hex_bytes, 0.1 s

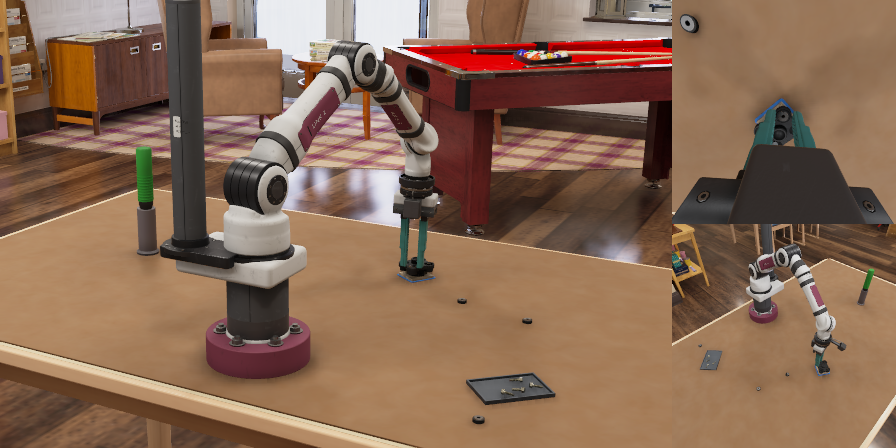R 157 660 1972, -3 100 1, -96 -3 27, 21. Camera 701, 0 28 96, 100 -1 0

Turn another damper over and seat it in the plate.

8008007F3800800800BB9
